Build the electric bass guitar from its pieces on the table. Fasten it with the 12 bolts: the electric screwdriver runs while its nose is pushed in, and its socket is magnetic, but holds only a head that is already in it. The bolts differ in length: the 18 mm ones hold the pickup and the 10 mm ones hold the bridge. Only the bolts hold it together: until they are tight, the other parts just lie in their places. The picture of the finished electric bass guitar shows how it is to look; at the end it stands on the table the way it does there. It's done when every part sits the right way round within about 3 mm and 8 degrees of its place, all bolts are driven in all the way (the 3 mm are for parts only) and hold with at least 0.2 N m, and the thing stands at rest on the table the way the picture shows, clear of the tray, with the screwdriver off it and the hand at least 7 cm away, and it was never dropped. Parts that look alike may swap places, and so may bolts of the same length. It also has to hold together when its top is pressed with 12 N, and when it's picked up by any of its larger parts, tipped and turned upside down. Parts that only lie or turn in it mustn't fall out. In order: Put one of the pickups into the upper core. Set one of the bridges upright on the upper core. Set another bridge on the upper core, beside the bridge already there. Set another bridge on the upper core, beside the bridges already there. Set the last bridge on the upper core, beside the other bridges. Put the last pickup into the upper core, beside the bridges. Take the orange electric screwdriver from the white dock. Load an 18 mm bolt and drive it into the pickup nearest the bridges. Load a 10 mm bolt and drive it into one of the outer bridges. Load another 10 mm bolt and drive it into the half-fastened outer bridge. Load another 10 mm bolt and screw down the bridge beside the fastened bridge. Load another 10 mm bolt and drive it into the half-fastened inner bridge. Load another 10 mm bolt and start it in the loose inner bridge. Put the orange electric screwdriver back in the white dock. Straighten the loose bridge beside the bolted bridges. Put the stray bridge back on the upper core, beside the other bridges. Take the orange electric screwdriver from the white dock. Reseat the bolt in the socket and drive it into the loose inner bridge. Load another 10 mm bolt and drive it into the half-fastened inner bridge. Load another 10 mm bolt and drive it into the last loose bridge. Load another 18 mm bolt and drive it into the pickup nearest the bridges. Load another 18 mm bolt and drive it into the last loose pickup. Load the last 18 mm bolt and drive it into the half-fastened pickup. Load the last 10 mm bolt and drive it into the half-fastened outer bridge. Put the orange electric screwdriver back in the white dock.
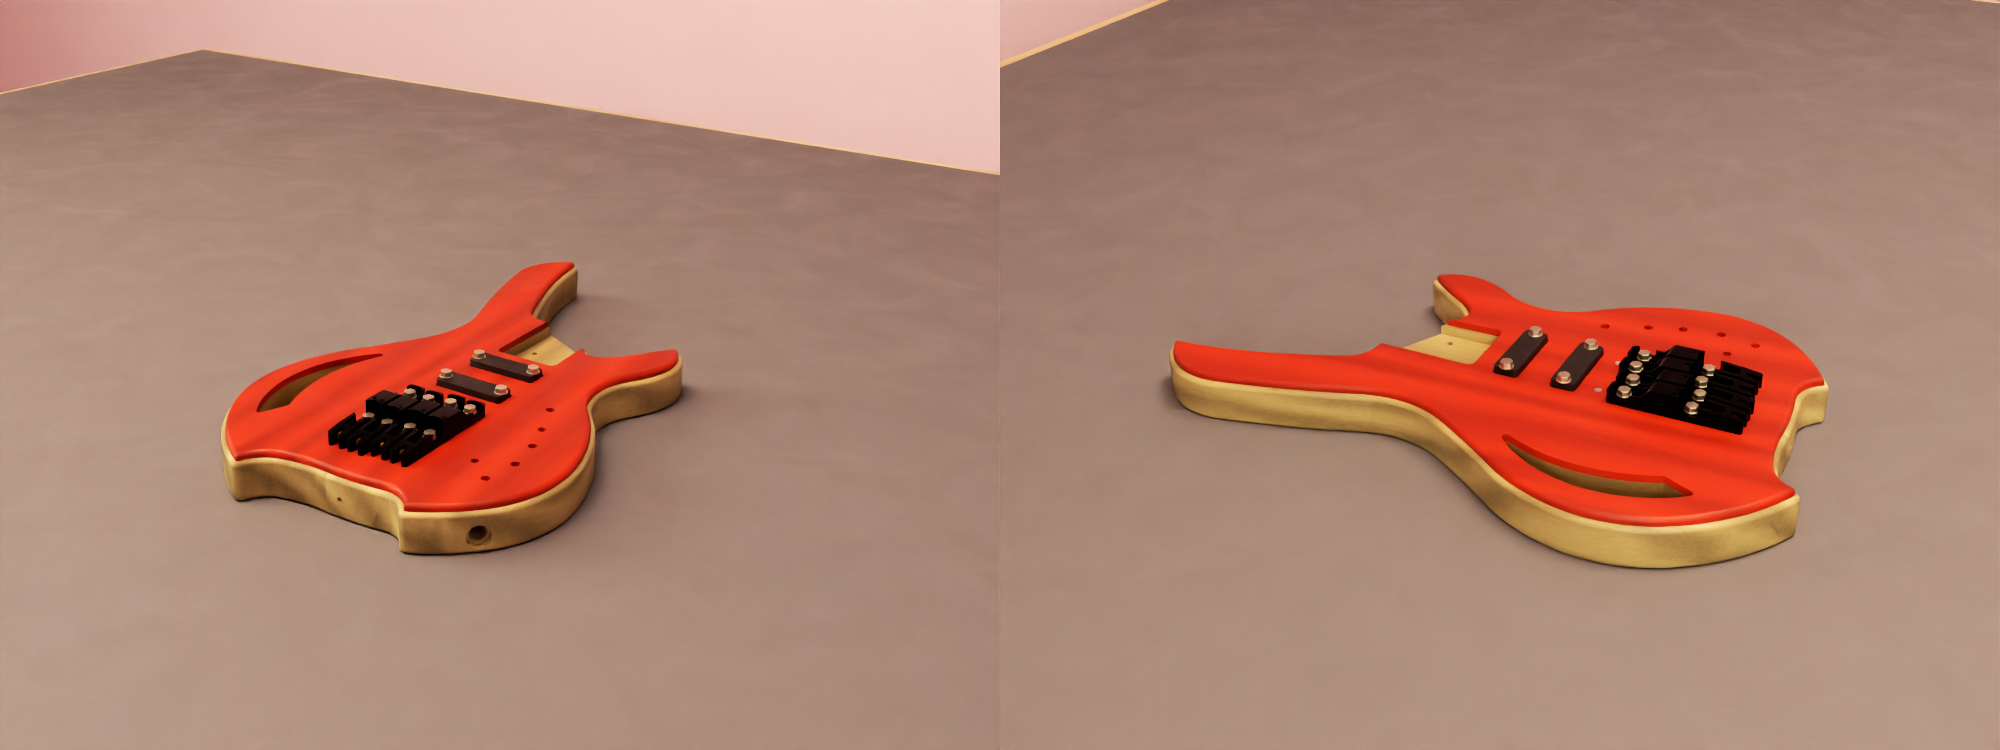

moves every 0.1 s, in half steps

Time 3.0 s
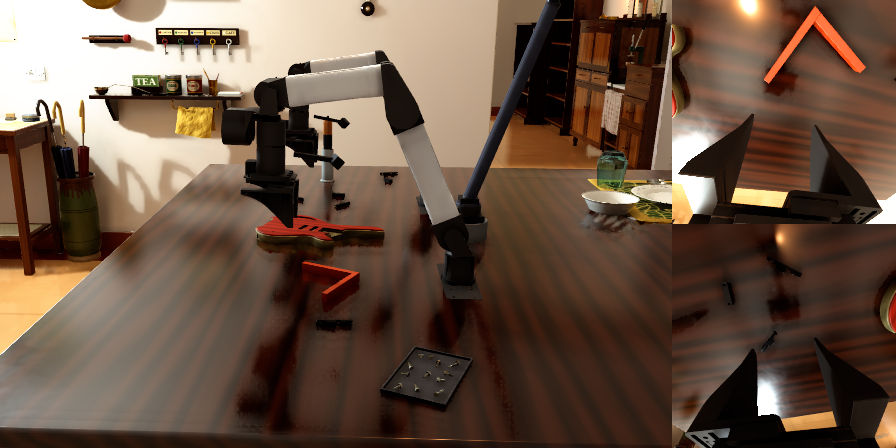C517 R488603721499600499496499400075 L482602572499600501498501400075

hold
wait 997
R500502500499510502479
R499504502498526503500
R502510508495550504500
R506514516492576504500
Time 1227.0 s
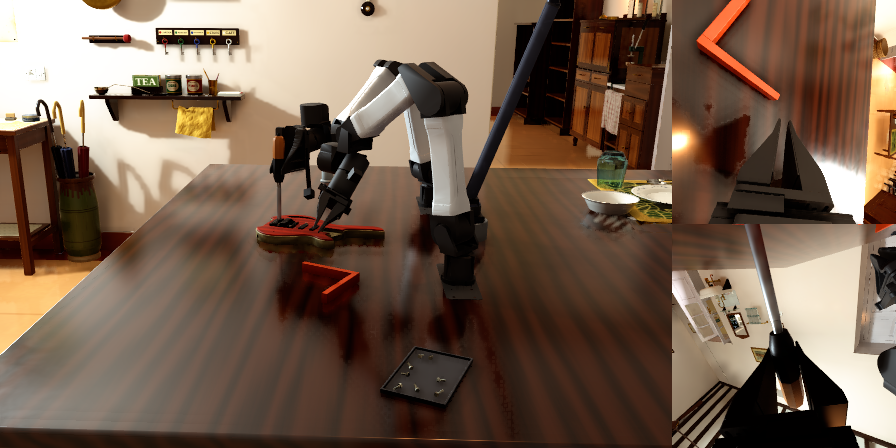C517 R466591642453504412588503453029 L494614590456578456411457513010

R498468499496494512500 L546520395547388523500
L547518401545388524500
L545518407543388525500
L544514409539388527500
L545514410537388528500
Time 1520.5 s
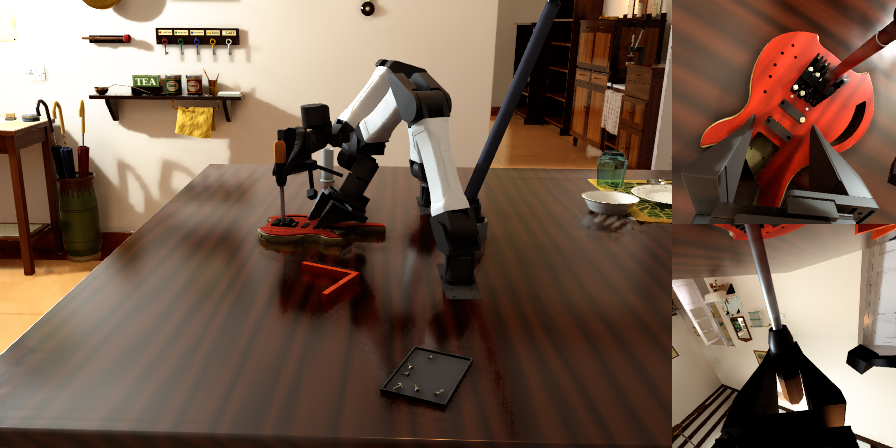C517 R468594646453507412588501453027 L490626642455588487471500596072

hold
hold
hold
hold
hold
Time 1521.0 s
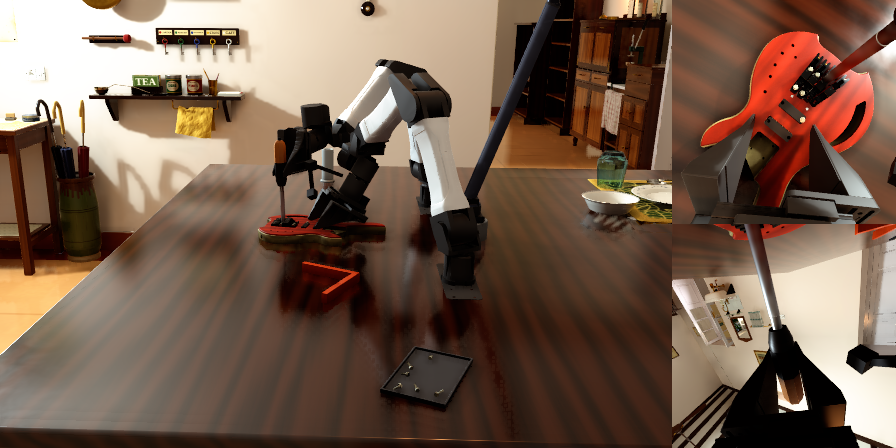C517 R468594646453507412588501453027 L490626642455588487471500596072

hold
hold
hold
hold
hold
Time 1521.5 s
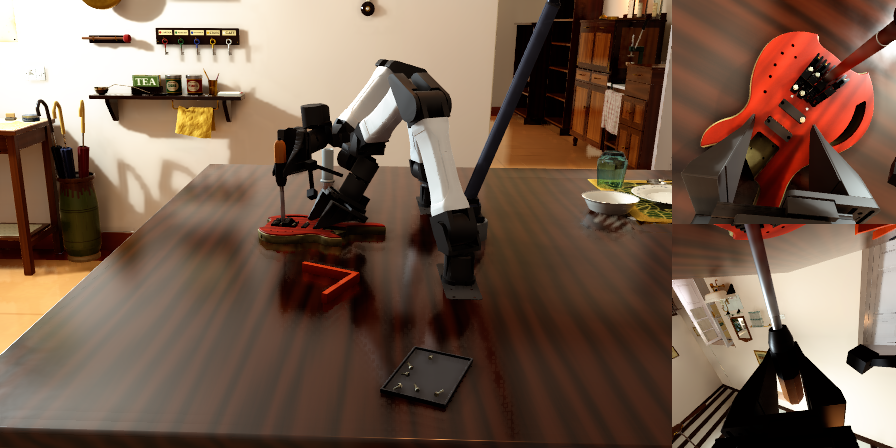C517 R468594646453507412588501453027 L490626642455588487471500596072

hold
hold
hold
hold
hold
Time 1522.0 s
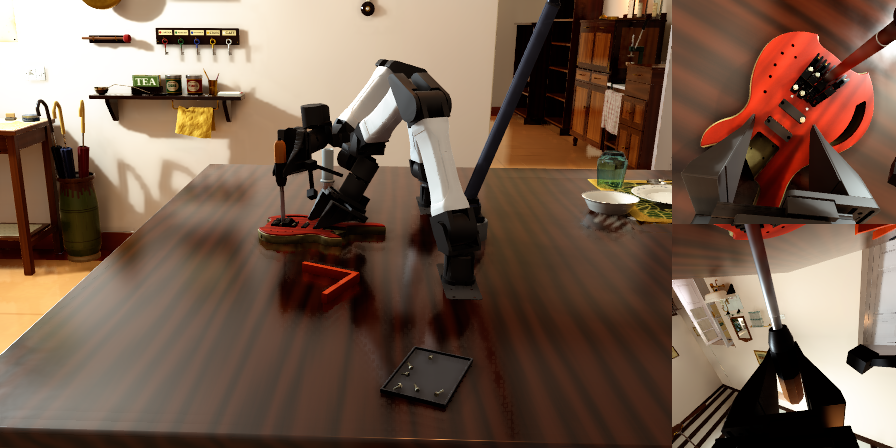C517 R468594646453507412588501453027 L490626642455588487471500596072

hold
hold
hold
hold
hold
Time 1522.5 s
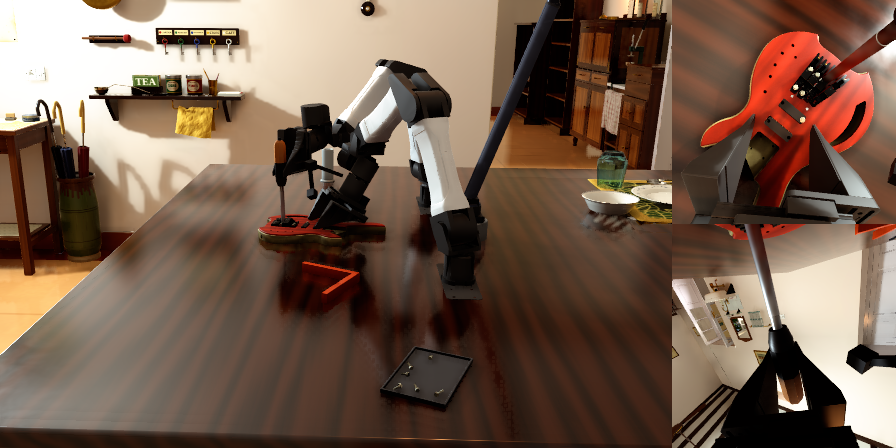C517 R468594646453507412588501453027 L490626642455588487471500596072

hold
hold
hold
hold
hold
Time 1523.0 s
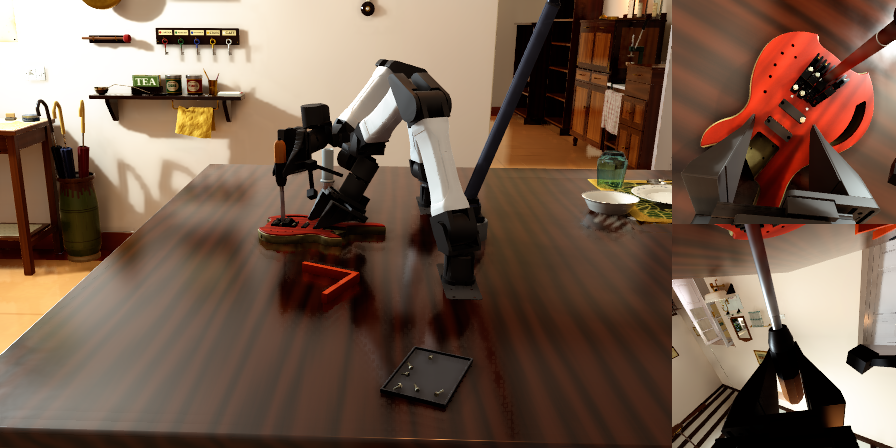C517 R468594646453507412588501453027 L490626642455588487471500596072

hold
hold
hold
hold
hold
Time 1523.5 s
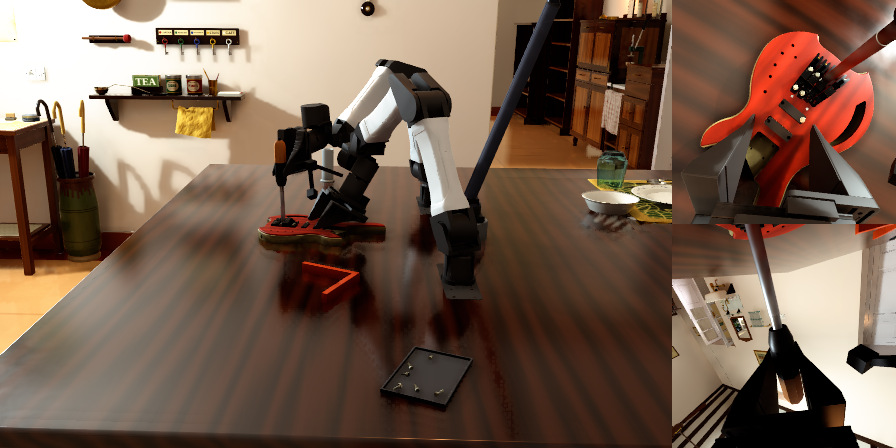C517 R468594646453507412588501453027 L490626642455588487471500596072

hold
hold
hold
hold
hold
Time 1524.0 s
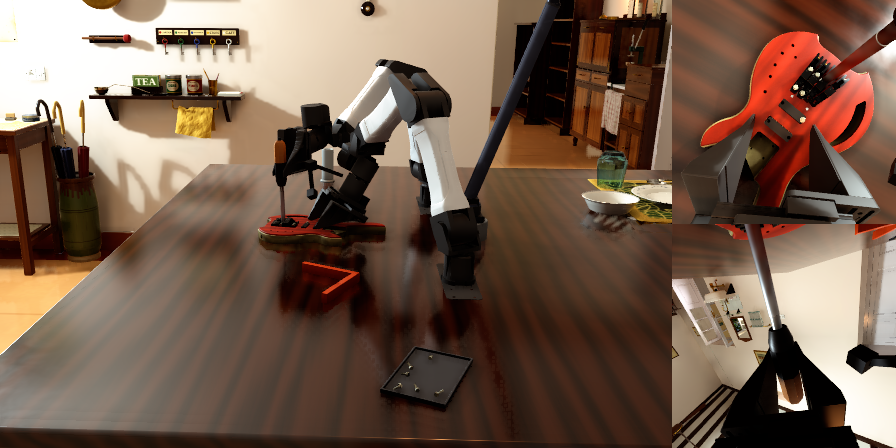C517 R468594646453507412588501453027 L490626642455588487471500596072

hold
hold
hold
hold
hold
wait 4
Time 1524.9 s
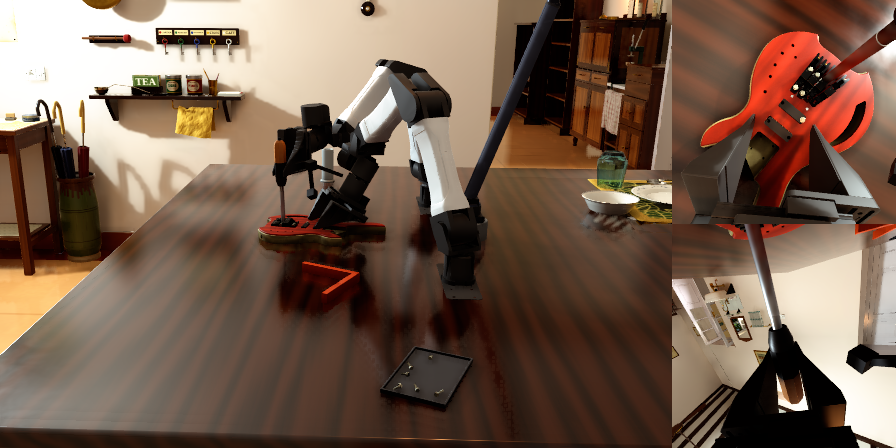C517 R468594646453507412588501453027 L490626642455588487471500596072

hold
hold
hold
hold
hold
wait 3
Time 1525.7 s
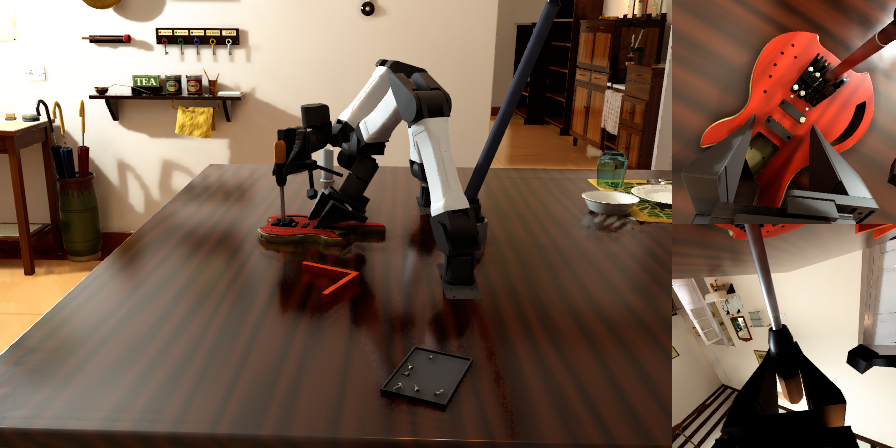C517 R468594646453507412588501453027 L490626642455588487471500596072

hold
hold
hold
hold
hold
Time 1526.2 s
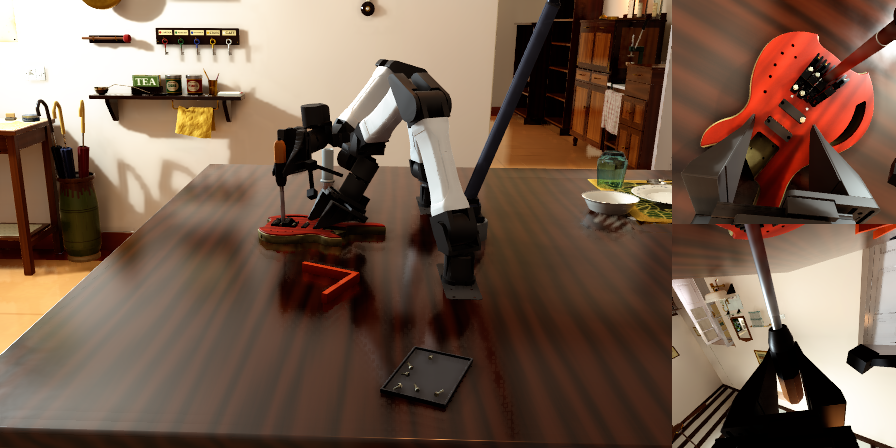C517 R468594646453507412588501453027 L490626642455588487471500596072

hold
hold
hold
hold
hold
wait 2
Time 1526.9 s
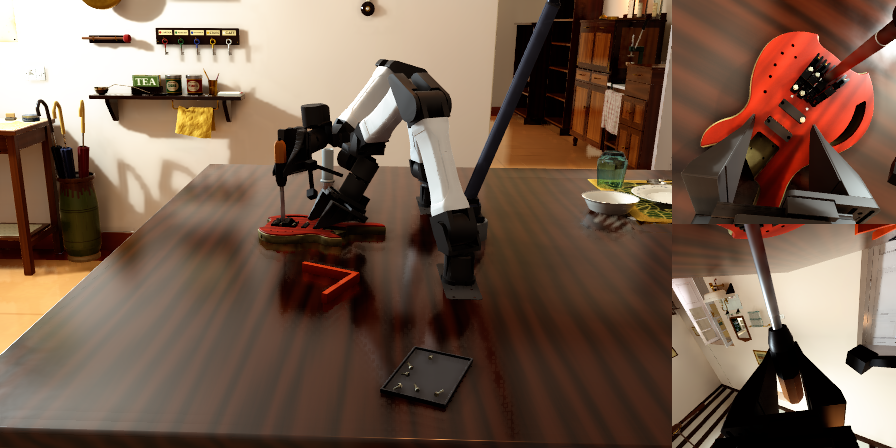C517 R468594645453507412588502453027 L490626642455588487471500596072

hold
hold
hold
hold
hold
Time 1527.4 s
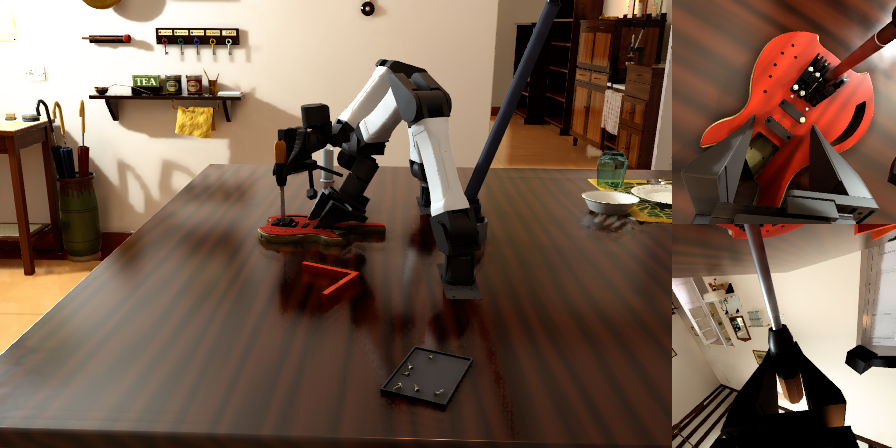C517 R468594645453507412588502453027 L490626642455588487471500596072

hold
hold
hold
hold
hold
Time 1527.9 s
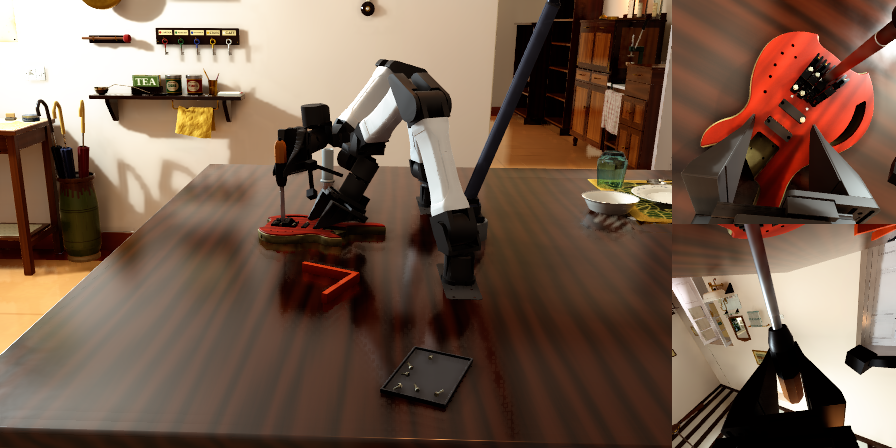C517 R468594645453507412588502453027 L490626642455588487471500596072

hold
hold
hold
hold
hold
